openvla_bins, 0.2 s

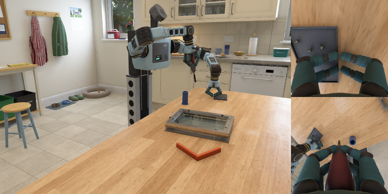R 312 -214 1473, 23 91 35, -87 35 -35, 8, tips 19 -12 129, 19 12 129, -19 11 129, -19 -12 129. L 521 2 1707, 2 96 27, -94 -7 33, 3, tips 19 10 109, 19 -9 110, -19 -9 110, -19 10 109. Base. Camera 485, -1 -96 -28

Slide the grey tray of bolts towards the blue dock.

128 128 128 128 128 128 0 128 128 128 128 128 128 128 128 128 129 128 128 105 128 130 128 128 128 0 128 128 128 128 128 127 128 127 127 128 128 128 128 128 128
